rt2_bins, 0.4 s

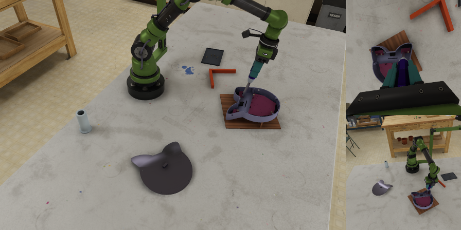R 437 124 158, -14 -11 -98, -18 98 -8, 28. Camera 542 -841 811, -31 64 -70, 90 44 1

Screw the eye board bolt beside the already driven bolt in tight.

0 143 141 123 101 163 126 255
